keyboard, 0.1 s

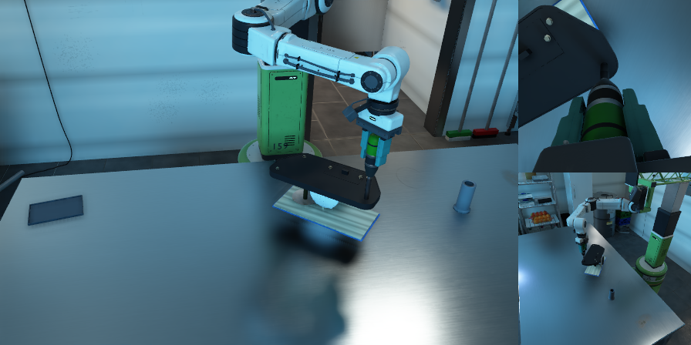R 276 583 960, 0 100 0, 60 0 -80, 36. Base. Camera 844, 0 55 84, 100 0 0

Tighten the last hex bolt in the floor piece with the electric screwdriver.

> x36
